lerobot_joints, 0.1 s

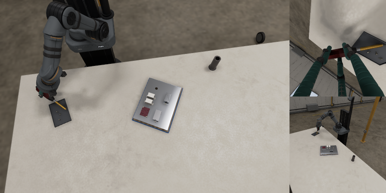R joints -50 81 28 106 -60 54 -4, 424 -218 74, -14 -52 -85, 12 84 -53, 45. Torso joints 605. Base. Camera 935 288 1002, -40 4 -92, 14 99 -2
{"j1.pos": -49.5, "j2.pos": 80.8, "j3.pos": 27.6, "j4.pos": 106.3, "j5.pos": -59.6, "j6.pos": 53.9, "j7.pos": -3.8, "grip.pos": 35, "t1.pos": 605.0, "forward.pos": 0.0, "left.pos": 0.0, "turn_left.pos": 0.0}

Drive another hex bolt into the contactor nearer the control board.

{"j1.pos": -48.5, "j2.pos": 78.2, "j3.pos": 28.7, "j4.pos": 104.1, "j5.pos": -58.9, "j6.pos": 56.1, "j7.pos": -4.7, "grip.pos": 23, "t1.pos": 605.0, "forward.pos": 0.0, "left.pos": 0.1, "turn_left.pos": 0.0}
